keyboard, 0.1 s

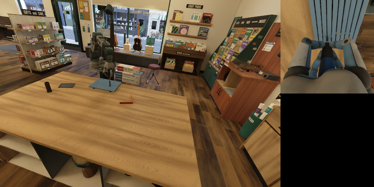R -287 528 1213, -1 100 2, 85 0 53, 25, tips 0 -23 156, 23 0 155, 0 22 156, -21 0 156. Base. Camera 695, 5 51 86, 99 -10 0

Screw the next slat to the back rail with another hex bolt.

> f2 x15
